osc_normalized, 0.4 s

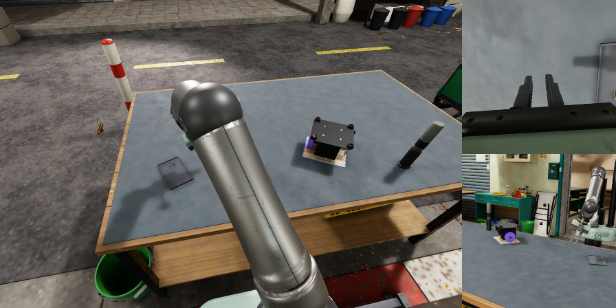R 630 111 93, 14 -30 -94, -28 90 -33, 20. Base. Camera 12 135 694, 69 -13 -71, -18 -98 0

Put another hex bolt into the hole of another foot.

[0.050, 0.576, -0.112, 0.337, -0.011, -0.145, 0.63, 0.000, 0.000, 0.000]
